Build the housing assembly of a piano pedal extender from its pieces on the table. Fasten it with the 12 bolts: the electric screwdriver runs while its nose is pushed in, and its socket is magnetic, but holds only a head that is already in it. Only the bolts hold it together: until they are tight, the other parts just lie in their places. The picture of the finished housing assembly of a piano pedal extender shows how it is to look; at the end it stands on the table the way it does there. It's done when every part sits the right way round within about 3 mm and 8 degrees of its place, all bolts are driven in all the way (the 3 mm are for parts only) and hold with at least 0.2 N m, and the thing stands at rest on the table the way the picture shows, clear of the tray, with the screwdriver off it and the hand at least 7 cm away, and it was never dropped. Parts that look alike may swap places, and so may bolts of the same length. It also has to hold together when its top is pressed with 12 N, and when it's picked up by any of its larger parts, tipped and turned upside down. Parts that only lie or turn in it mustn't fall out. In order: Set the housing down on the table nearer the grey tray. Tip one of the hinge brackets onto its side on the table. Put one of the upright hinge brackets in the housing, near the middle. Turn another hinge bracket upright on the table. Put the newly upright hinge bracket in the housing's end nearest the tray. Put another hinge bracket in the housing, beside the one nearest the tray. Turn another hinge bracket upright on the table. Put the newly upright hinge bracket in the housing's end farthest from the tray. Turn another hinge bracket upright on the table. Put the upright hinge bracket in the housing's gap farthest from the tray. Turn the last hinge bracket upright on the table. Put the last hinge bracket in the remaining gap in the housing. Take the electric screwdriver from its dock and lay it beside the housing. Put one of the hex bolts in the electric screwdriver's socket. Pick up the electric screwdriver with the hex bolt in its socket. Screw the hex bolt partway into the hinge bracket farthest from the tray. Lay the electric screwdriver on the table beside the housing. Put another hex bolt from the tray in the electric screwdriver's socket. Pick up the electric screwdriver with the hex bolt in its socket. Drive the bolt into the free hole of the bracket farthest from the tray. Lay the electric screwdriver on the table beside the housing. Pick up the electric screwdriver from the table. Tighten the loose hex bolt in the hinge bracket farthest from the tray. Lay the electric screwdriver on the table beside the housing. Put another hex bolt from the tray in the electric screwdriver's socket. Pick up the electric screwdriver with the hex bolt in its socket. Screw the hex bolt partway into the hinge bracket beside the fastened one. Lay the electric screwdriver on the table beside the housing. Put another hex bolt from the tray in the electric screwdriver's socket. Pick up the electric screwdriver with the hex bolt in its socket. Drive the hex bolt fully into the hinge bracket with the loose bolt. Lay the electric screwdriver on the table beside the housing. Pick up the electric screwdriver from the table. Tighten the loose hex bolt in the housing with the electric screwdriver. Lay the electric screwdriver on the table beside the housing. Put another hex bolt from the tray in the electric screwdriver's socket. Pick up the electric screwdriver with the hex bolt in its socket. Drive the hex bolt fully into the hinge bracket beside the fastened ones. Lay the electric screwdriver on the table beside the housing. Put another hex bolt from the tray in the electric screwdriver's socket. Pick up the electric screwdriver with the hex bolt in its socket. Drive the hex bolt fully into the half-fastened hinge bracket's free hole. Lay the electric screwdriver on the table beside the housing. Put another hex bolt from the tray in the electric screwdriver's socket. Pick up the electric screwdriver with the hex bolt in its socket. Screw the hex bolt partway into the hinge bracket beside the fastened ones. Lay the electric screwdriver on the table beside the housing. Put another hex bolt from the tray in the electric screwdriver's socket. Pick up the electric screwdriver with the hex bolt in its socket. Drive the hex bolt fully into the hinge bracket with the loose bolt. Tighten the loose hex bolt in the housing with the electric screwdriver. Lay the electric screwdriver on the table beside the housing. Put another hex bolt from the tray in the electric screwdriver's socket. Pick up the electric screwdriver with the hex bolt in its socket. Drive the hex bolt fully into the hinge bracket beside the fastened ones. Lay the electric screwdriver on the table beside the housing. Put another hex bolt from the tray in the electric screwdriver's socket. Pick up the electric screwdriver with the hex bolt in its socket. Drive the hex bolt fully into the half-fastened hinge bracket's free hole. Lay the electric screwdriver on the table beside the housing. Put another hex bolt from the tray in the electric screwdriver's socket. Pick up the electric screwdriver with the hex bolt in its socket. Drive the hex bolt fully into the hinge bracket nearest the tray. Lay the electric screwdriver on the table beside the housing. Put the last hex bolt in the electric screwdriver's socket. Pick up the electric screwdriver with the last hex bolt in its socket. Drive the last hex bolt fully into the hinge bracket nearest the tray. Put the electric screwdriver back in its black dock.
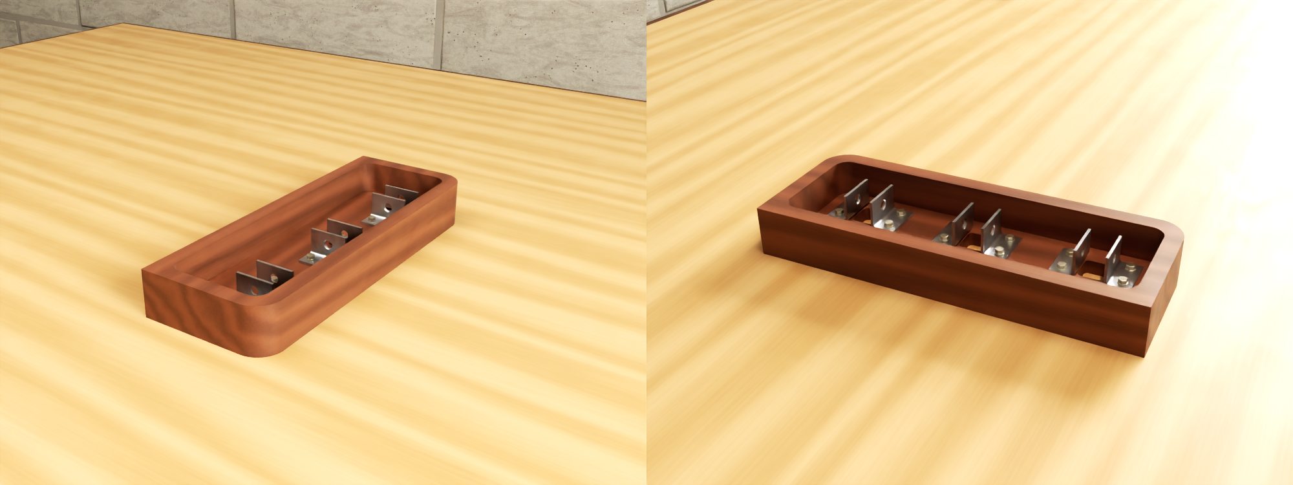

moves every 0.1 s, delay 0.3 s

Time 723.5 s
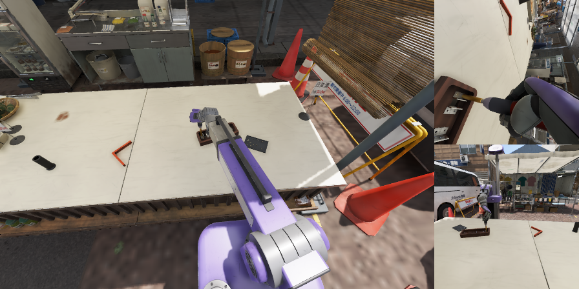C554 R472686429520576562402512518008t512535620i520564623m504552619r488554620l473555607e498638373 E495554

R501501500
hold
hold
R502502500
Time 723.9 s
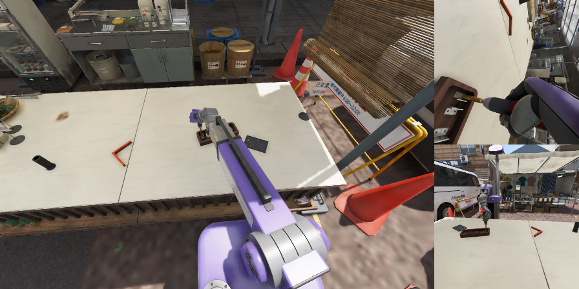C554 R472686429520576562402512518008t512535620i520564623m504552619r488554620l473555607e498638373 E495554

hold
hold
hold
hold
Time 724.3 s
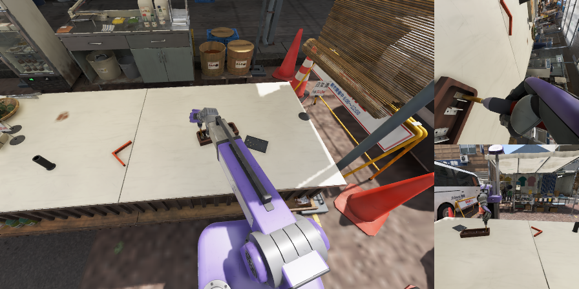C554 R472686429520576562402512518008t512535620i520564623m504552619r488554620l473555607e498639373 E495554

R501502500
hold
hold
hold
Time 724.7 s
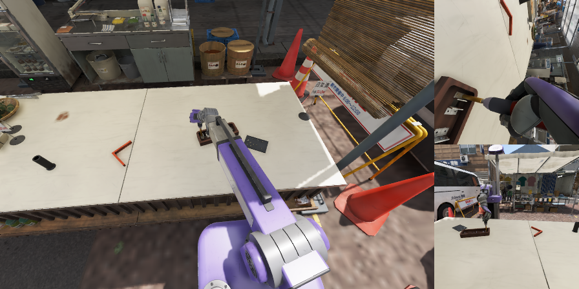C554 R472687429520576562402511518008t512535620i520564623m504552619r488554620l473555607e498639373 E495554

hold
R501502500
hold
hold
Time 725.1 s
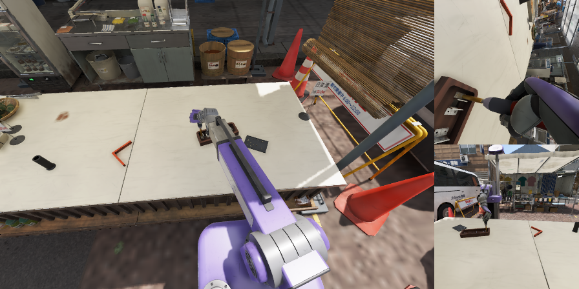C554 R472687429520576562402511518008t512535620i520564623m504552619r488554620l473555607e498639373 E495554

R502502500
hold
hold
R501502500
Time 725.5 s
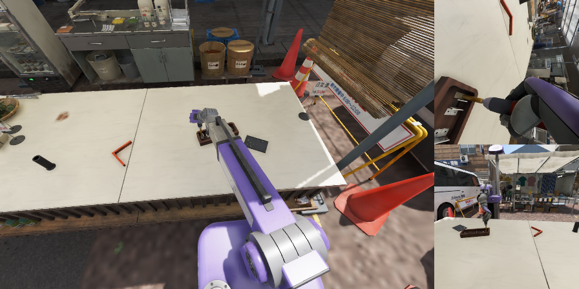C554 R472687429520576562402511518008t512535620i520564623m504552619r488554620l473555607e498639373 E495554

hold
hold
hold
R502502500
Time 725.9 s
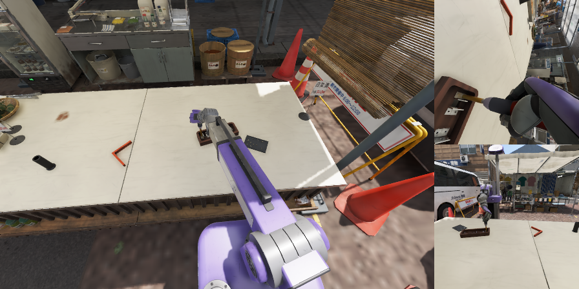C554 R472687430520576562402511518008t512535620i520564623m504552619r488554620l473555607e498639373 E495554

hold
hold
hold
Rt508523489
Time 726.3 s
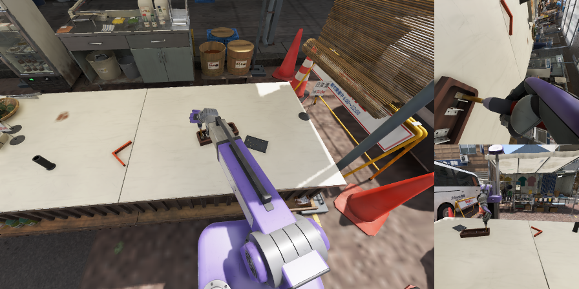C554 R472687430520576562402511518008t512535620i520564623m504552619r488554620l473555607e498640373 E495554

Rt507523489
hold
hold
hold
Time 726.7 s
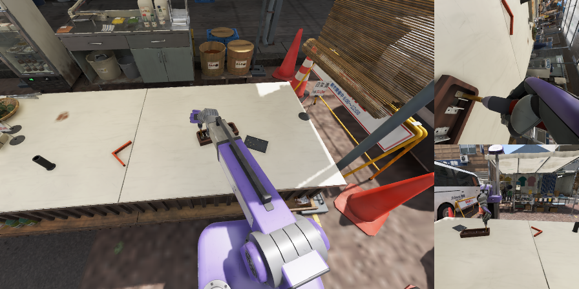C554 R472688430520575563402512517002t512539618i520561622m504551619r488554620l473555607e498640373 E495554

hold
hold
hold
hold
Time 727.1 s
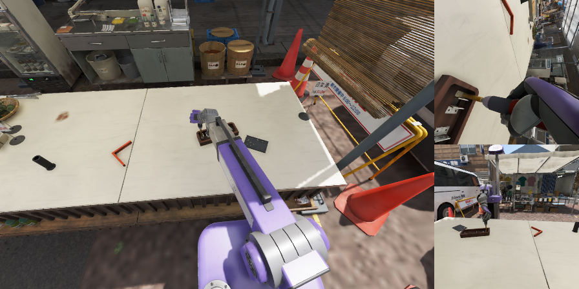C554 R472688430521575563402512518002t513539618i520561622m504551619r488554620l473555607e498640373 E495554

hold
hold
hold
hold
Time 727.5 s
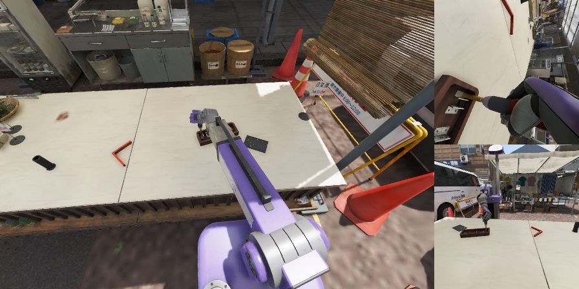C554 R472688430521575563402512518002t513539618i520561622m504551619r488554620l473555607e498640373 E495554

hold
hold
Rt506521491i500483495m500501501
R500500499t505517493i501485495m500502501l500501500
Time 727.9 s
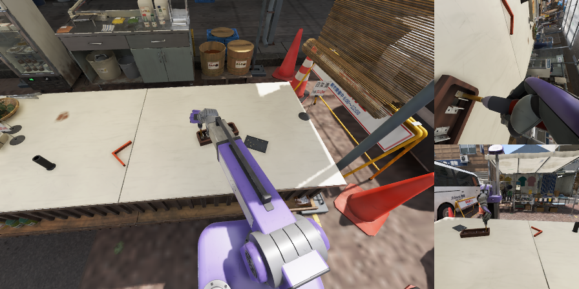C554 R472688430521575563402512518002t513539618i520561622m504551619r488554620l473555607e498640373 E495554

R500499500t505515494i501486496
R501498500t504513495i501488496m500502501
R501498501t504512496i499489497m500502501
R497498502497500497500t504511497
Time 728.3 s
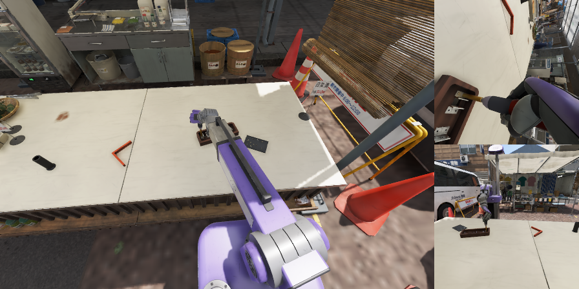C554 R472687430521575563402512518003t513538619i520561622m504552620r488554620l473555607e497640373 E495554

R492499503496500493500i499490497
R486501505494500489500t503511497
R482502507493500486500m500501500
R479503508493500484500t503510497i500491498
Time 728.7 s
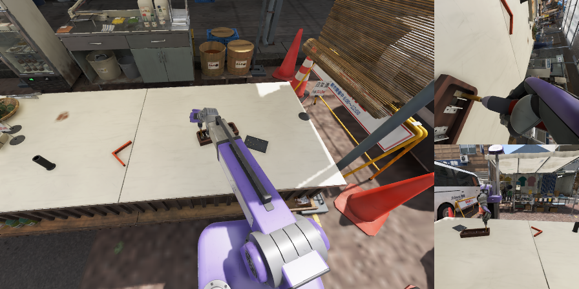C554 R472687430521576562402513518005t513537619i521561622m504554621r488554620l473556607e497639374 E495554

R479504508493500483500
R480505507493500483500
R482506506493500485500
R487505505494500489500
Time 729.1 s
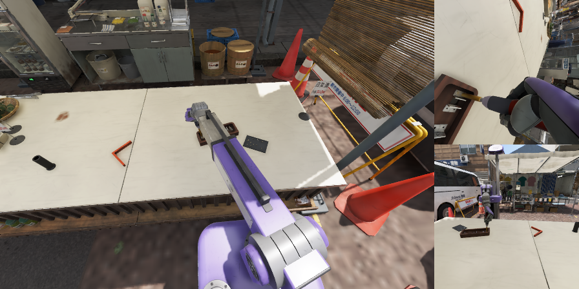C554 R466687433534575556406531516006t513537620i520561622m504555621r488554620l473556607e485636380 E495554

R493503503496500492500
R497500501
R499496499
R501492499
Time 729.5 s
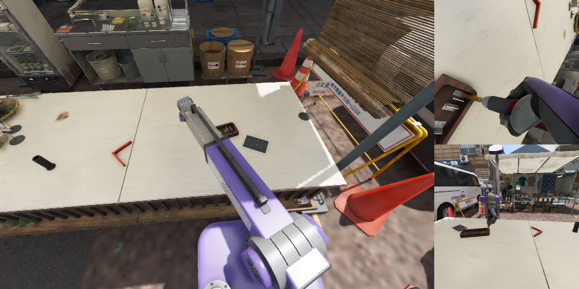C554 R460690435549571550414550512006t513537620i521561622m504555621r488554620l473556607e470635387 E495554

R502488499
R501484499
R499482498i500492498
R494482497
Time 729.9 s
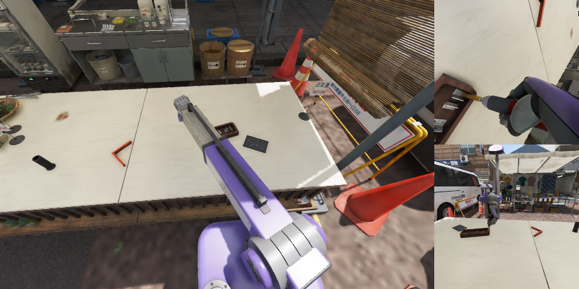C554 R459689436551570549416553511006t514537620i521561623m504555621r488554620l473556607e468635388 E495554

R490484495
R491489496
hold
Rt500509497
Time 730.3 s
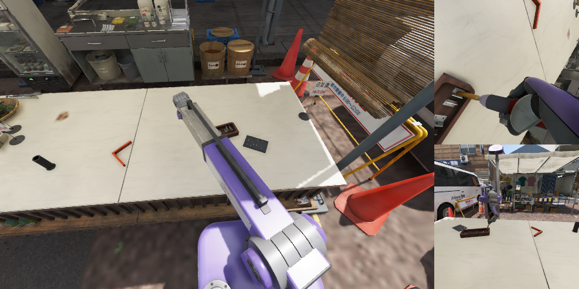C554 R458684435551570549416553511005t515538620i521561622m504555621r488554620l473556607e467630388 E495554

Rt500509496
hold
hold
hold
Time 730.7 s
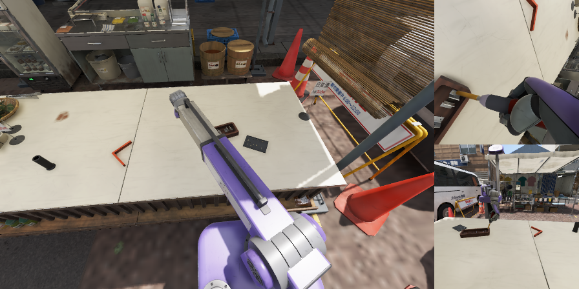C554 R455681434551570549416553511005t515538620i521561622m504555621r488554620l473556607e465628388 E495554

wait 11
Rt500509497
hold
hold
hold
hold
Rt500509497
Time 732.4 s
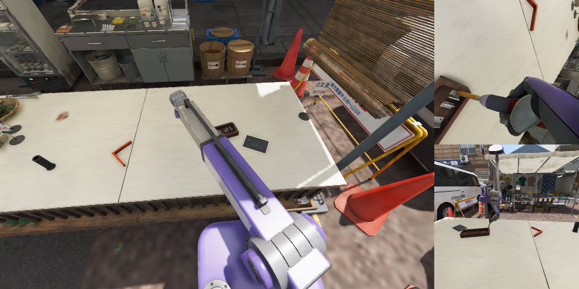C554 R455682434551570549416553511004t515539619i521560622m504555621r488554620l473556607e465628388 E495554

hold
hold
hold
hold
Rt500509496
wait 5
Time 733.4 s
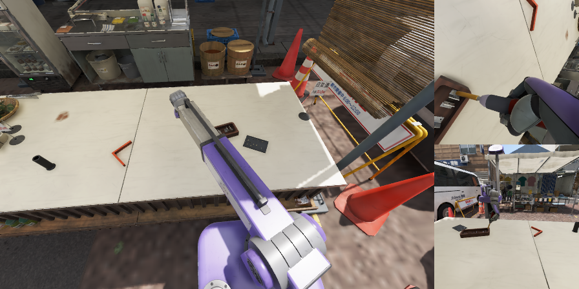C554 R455682434551570549416553511004t515539619i521560622m504555621r488554620l473556607e465628388 E495554

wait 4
Rt499509497
hold
hold
Ri500493498
hold
hold
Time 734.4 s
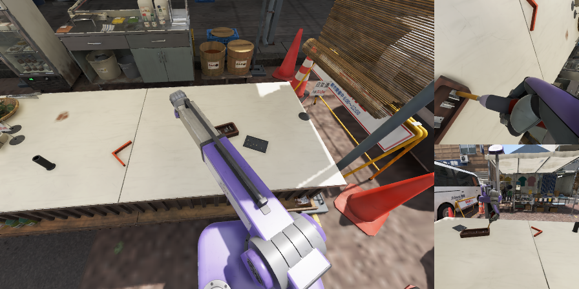C554 R455682434551570549416553511004t514539619i521560622m504555621r488554620l473556607e465628388 E495554

Ri499493498
hold
R497496501497503502500t501509496
R492494504493507504500
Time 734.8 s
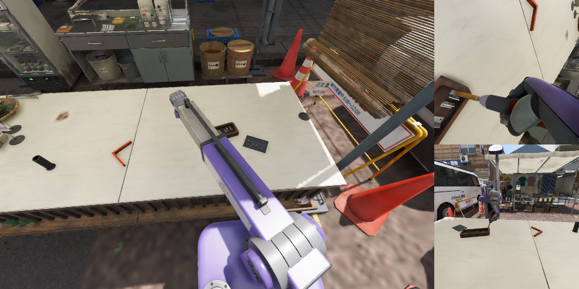C554 R455682434551570549416553511004t514539619i522560622m504555621r488554620l473556607e465628388 E495554

R490494507490510507500t500508497
R491496509488512509500
R496498508488513510500i500492498
R499499508488514511500
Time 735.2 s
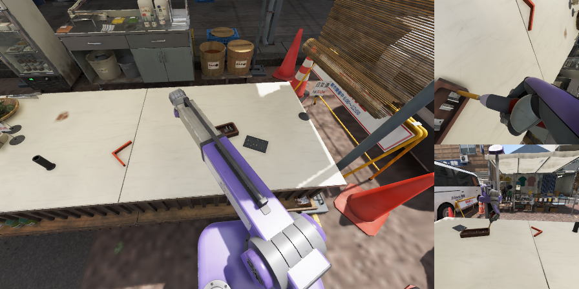C554 R454681435552573545415552512003t515540619i521561622m504555621r488554620l473556607e464627390 E495554

R502501506489514512500
R503502505489514512500
R506504503490514513500
R506505502490513513500
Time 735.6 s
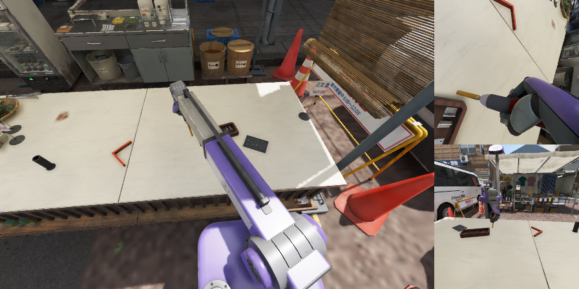C554 R451681437548584524412544519003t514540619i521561622m504555621r488554620l473556607e464624401 E495554

R509506501491513514500
R509507500491514514500
R510507498492514514500
R509508496492514514500
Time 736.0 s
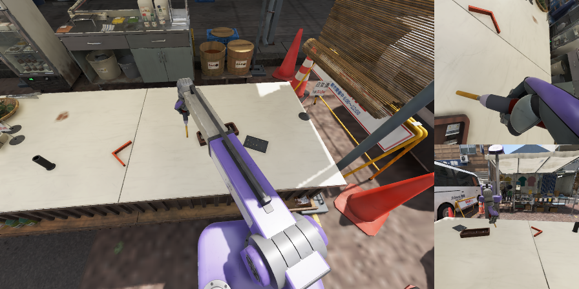C554 R452684438536593504411533530003t514540619i522560622m504555621r488554620l473556607e471626408 E495554

R509509493493513515500i499493498
R507510491494513515500
R507511489495514516500
R507513488495514516500
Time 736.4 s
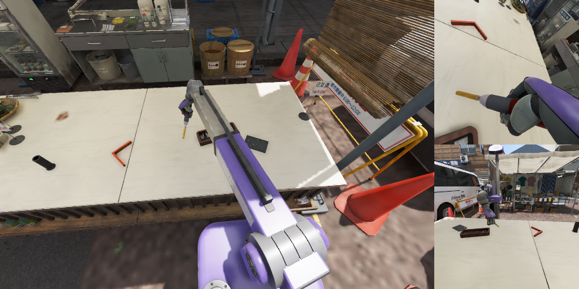C554 R455687438518598489412521543003t514540619i522560622m504555621r488554620l473556607e481630411 E495554

R507514486496514516500
R506515484497514516500
R503515482498513516500
R502517480498513516500
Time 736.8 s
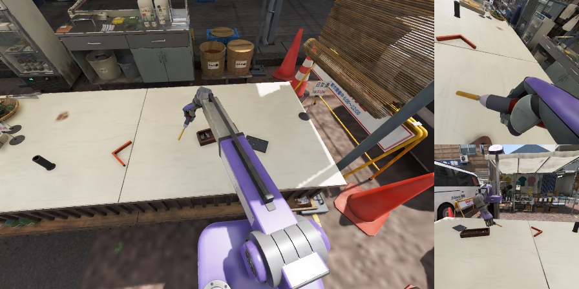C554 R456692434496598480418508557003t514540619i521560622m504555621r488554620l473556607e491638406 E495554

R500518478499514516500t501509497
R498520476499514516500
R494523475500513516500
R491526475501512515500
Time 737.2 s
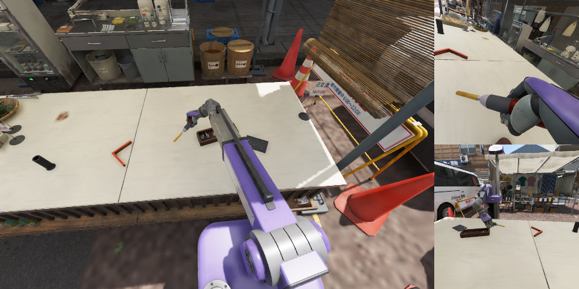C554 R456698428472594479430494571003t513540619i521560622m504555621r488554620l473556607e499649397 E495554

R491526479501510512500
R494522485501508508500
R498514492
R500506496500502502500
